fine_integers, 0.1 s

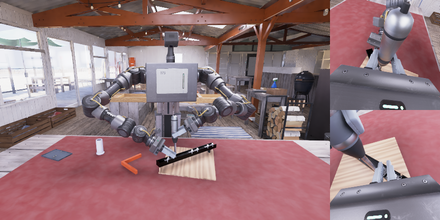R 510 -49 74, 30 83 -47, 94 -34 0, 11. L 475 -37 176, -5 -86 -50, -99 9 -5, 35. Base. Camera 1359 -188 527, -96 11 -24, 11 99 0
50970,-4874,7403,-18664,-13129,-11202,1071,47500,-3749,17575,14886,-16747,9184,3537,0,0,0

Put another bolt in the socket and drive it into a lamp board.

50908,-5000,6806,-18803,-13211,-11075,1072,47434,-3955,17558,14869,-16703,9167,49,9,6,0
